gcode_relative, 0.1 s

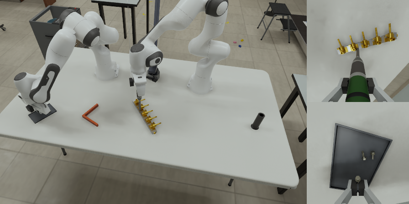R 532 -628 39, 0 2 -100, 31 95 2, 3. L 384 -15 209, -1 0 -100, 93 37 -1, 31. Camera 1295 226 1075, -69 -12 -72, -19 98 2

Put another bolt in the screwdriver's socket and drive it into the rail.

T1 G91 G1 X-1.1 Y19.7 Z8.7 A3.3 B0.0 C-3.4 S0.0
T2 G91 G1 X0.0 Y-0.4 Z-1.3 A0.0 B0.0 C0.0 S0.3
